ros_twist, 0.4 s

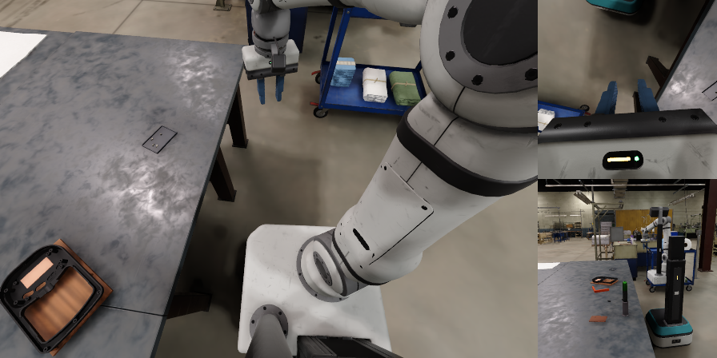R 428 167 281, 0 -1 -100, -28 96 -1, 31. Base. Camera -12 153 658, 48 2 -88, 4 -100 0

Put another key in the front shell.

twist: {linear: {x: -0.016, y: 0.040, z: 0.000}, angular: {x: 0.01, y: 0.01, z: 0.09}}
gripper: {position: 0.031}
cmd_vel: {linear: {x: -0.066, y: 0.000}, angular: {z: -0.001}}
